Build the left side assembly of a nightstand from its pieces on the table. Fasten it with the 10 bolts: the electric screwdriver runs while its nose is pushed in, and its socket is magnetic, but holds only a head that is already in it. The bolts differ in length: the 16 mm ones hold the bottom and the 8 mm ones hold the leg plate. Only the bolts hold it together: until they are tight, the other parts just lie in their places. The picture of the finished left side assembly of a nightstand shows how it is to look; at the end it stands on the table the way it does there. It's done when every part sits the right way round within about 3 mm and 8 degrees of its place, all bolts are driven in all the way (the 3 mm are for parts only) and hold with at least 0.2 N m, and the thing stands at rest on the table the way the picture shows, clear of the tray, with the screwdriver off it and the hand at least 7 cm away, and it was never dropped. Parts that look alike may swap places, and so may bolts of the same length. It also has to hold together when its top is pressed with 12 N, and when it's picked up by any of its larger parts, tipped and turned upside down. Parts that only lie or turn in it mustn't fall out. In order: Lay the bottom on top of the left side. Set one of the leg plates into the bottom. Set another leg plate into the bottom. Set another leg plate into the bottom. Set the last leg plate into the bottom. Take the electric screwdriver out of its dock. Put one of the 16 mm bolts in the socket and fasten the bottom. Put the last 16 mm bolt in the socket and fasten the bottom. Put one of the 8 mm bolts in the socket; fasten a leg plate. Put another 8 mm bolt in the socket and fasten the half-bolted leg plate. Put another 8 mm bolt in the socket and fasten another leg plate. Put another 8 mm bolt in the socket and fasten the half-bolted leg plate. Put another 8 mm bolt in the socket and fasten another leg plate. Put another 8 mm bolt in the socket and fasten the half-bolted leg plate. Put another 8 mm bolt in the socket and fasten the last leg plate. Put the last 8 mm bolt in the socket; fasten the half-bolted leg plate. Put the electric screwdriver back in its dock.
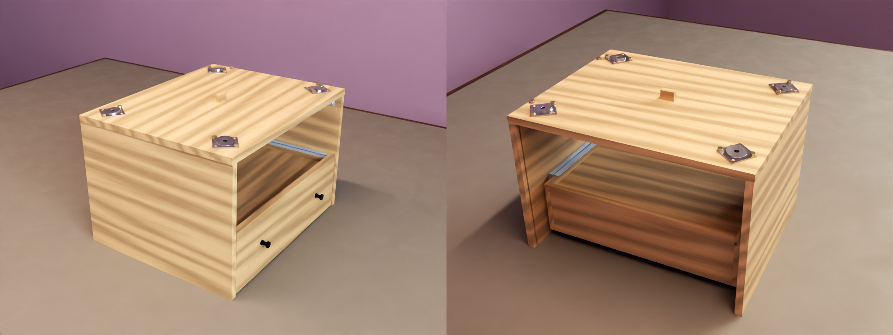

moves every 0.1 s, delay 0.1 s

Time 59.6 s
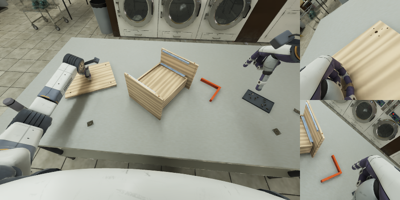C553 R594572333500600500508500600072t515488623i515605624m506544574r490540566l479539560e641563254 L403640399499600500539500408000t517462607i519445608m506455563r490457556l479458551e399596294

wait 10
R500498500 L501496500
R500493500e500493500 L501491500e500492500
R500486499e500484499 L500484500e500484500
R501478499e501476498 L499477499e500477500
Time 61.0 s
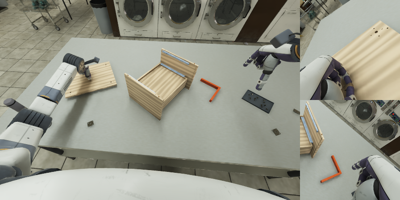C553 R594572333500600500508500600072t515488623i515605624m506544574r490540566l479539560e641564254 L403639399499600500539500408000t517462607i519445608m506455563r490457556l479458551e399597294

R500473499e500473499 L500472499e500473500
R500469499e500468500 L500467499e500468500
R500468499e500467499 L500466500e501465500
R501466500e499466499 L500465500e503463499
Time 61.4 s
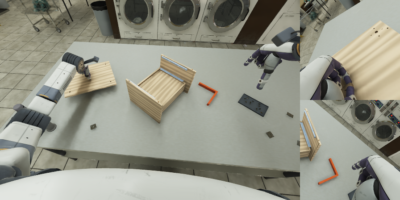C553 R594571333500600500508500600072t515488623i515605624m506544574r490540566l479539560e641563254 L403638399499600500540500408000t517462607i519445608m506455563r490457556l479458551e399596295

R501468500e499467499 L501466500e504463499
R501472499e498471498 L501470499e506465498
R500476499e498476498 L500475499e508469497
R500483500e497483498 L500482499e509476497
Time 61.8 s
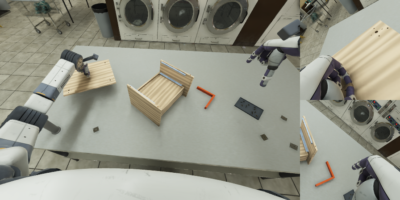C553 R594568333500600500508500600072t515488623i515605624m506544574r490540566l479539560e641558254 L403635399499600499540500408000t517462607i519445608m506455563r490457556l479458551e397593295

R500491500 L500489499e508483497
Re498497499
hold
hold
